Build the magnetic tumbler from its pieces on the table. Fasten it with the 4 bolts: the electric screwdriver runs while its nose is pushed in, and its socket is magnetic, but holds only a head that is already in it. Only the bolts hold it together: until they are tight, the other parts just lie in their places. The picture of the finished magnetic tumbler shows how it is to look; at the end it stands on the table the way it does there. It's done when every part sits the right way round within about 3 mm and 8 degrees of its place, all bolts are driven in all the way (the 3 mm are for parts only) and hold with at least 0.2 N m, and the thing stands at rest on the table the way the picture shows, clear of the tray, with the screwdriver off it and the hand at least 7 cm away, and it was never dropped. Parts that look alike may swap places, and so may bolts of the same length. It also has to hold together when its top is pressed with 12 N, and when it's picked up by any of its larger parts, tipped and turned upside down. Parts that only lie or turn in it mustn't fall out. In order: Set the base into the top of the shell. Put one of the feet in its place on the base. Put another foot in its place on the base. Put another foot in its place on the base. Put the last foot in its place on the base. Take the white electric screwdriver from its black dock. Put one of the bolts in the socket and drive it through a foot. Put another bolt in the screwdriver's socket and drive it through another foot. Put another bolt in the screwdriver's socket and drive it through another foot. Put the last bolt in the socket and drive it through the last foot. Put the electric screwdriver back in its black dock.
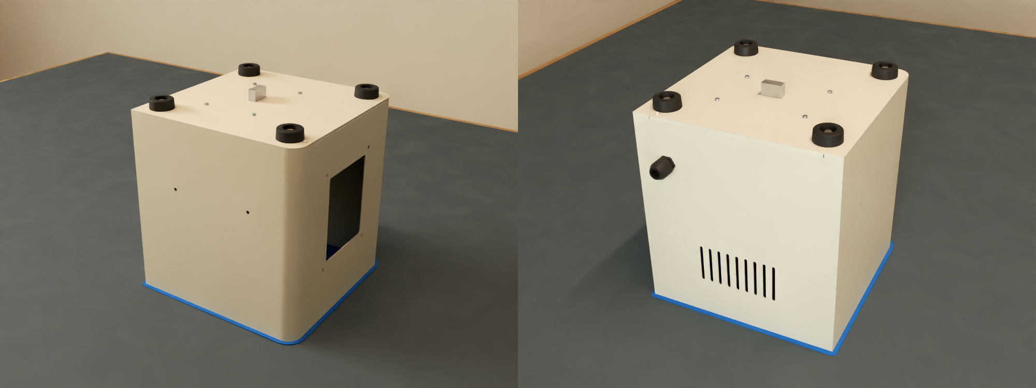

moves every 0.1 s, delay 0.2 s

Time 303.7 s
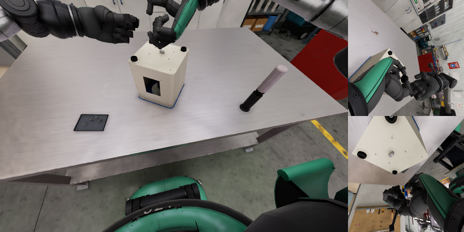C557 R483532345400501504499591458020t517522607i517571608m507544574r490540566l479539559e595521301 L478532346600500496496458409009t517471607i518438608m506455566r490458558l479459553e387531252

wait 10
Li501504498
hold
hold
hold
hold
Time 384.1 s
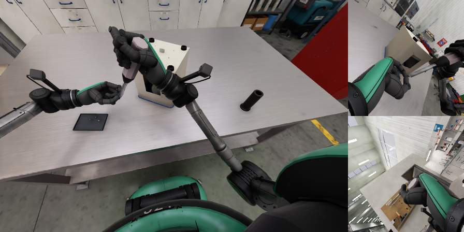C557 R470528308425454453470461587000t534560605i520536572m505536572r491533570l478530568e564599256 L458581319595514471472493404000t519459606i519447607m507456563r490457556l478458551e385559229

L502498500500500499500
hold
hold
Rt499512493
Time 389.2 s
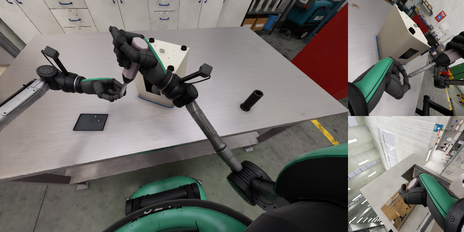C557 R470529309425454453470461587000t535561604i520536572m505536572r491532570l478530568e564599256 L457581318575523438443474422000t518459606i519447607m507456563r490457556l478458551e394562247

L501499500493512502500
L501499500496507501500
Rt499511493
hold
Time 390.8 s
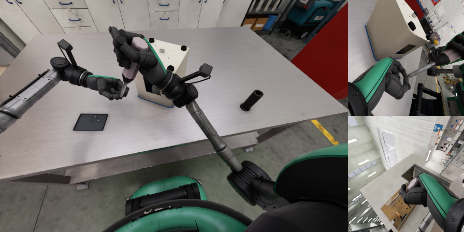C557 R470529309425454453470461587000t534560605i519536572m505536572r491532570l478530568e564599256 L457581318564517425432467435000t518459606i519447607m507456563r490457556l478458551e399561255

Ri501507480 L499501500
L500501500
hold
L500500499
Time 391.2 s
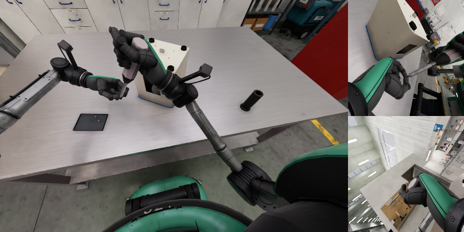C557 R470529309425454453470461587000t534560605i520536572m505536572r491532570l478530568e564599256 L457582318564517425432467435000t518459606i519447607m507456563r490457556l478458551e400561256

hold
Rt499512493
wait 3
Rt500512493
hold
L500500500
Rm501505479
Rt499512492
L499500499
hold
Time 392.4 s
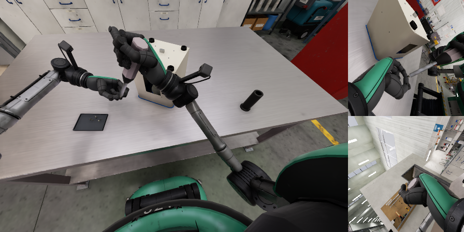C557 R470529309425454453470461587000t535560605i520536572m506536572r491532570l478530568e564599256 L457582318564517425432467435000t518459606i519447607m507456563r490457556l478458551e400561256

Rm500505479 L499502500
L498502500
L498503500
L498503500
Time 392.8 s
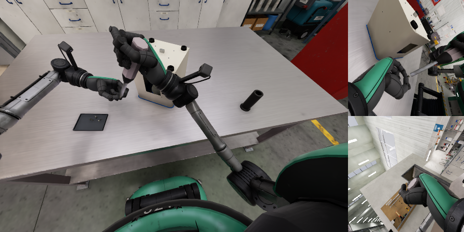C557 R470529309425454453470461587000t535561604i520536572m506536572r491532570l478530568e564599256 L456583318564517425432467435000t518459606i519447607m507456563r490457556l478458551e400561256

L499503500
L499502500
L500501500
hold
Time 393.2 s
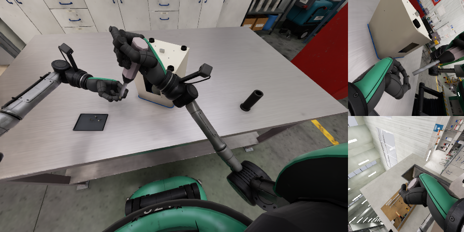C557 R470529309425454453470461587000t535561604i520536572m506536572r491532570l478530568e564599256 L455584318564517425432467435000t518459606i519447607m507456563r490457556l478458551e400561256

Rt499511494
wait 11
Rt498512493
hold
hold
hold
Rm500505479
hold
Rt499512492
hold
hold
hold
hold
hold
hold
hold
Rt499511494
hold
hold
hold
hold
hold
Rt500512493
hold
Ri501507481
hold
hold
hold
hold
Rt499512492
hold
hold
hold
hold
hold
hold
Lt500494496
Rt498511494
hold
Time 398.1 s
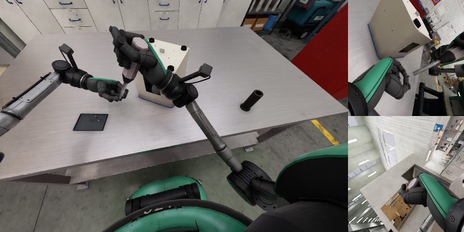C557 R470529309425454453470461587000t535561604i520536572m505536572r491532570l478530568e564599256 L455584319564517425432467435000t518459606i519447607m507456563r490457556l478458551e400562256

hold
hold
hold
hold
hold
hold
hold
hold
Rt499512493
hold
hold
hold
hold
hold
hold
Rt500512493
hold
Ri500507480
hold
hold
Rt499512492
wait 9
Rt499511494i501507481
hold
hold
hold
hold
hold
Rt498512493
hold
hold
hold
hold
hold
hold
hold
hold
Rt499512492
hold
Li501505497
Lt500495497i501504498
hold
hold
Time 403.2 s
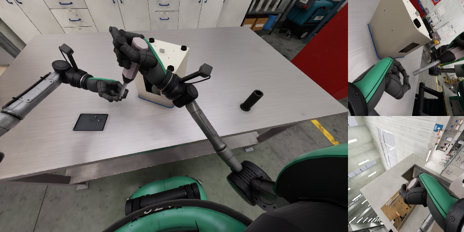C557 R470529309425454453470461587000t535561604i520536572m505536572r491532570l478530568e564599256 L455584319564517425432467435000t518459606i519447607m507456563r490457556l478458551e400561256

Rt500511494 Lt500496497
hold
hold
Lt500496498
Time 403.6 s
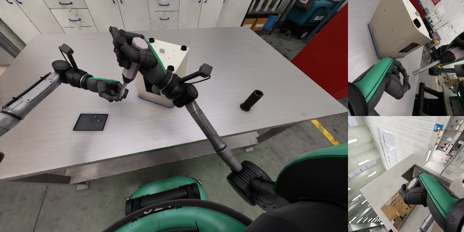C557 R470529309425454453470461587000t535560605i520536572m505536572r491532570l478530568e564599256 L455584319564517425432467435000t518459606i519447607m507456563r490457556l478458551e400562256

Li500503498
L500499499501498500500
Rt499512493 L500498499503496500500
L500498499504493499500
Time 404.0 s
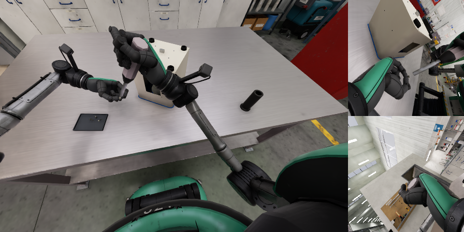C557 R470529309425454453470461587000t535560605i520536572m505536572r491532570l478530568e564599256 L455584318564517426432467434000t518459606i519447607m507456563r490457556l478458551e400562255

L500499499505491499500
L500499499506489499500
L500498499507488499500t501496498
L500498498506489499500e485499478
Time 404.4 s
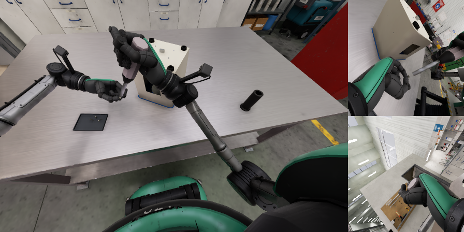C557 R470529309425454453470461587000t535560605i520536572m505536572r491532570l478530568e564599256 L456584319573522436441474424000t518459606i519447607m507456563r490457556l478458551e395563248

L500498499506489499500
L500498499506489499500
L500498499507489499500
Rm501505479 L501498498507489498500
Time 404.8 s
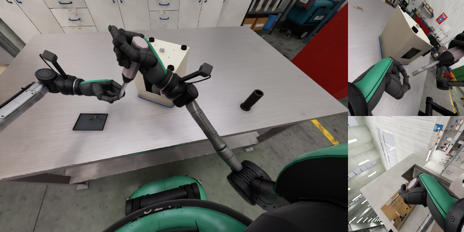C557 R470528308425454453470461587000t535560605i520536572m505536572r491532570l478530568e564599256 L456583319583527451455482413000t518459606i519447607m507456563r490457556l478458551e390562239

Rt498512492 L500498498506489498500
L500498499505490499500
L500499499504493499500
Rm500505479 L500499499502496499500
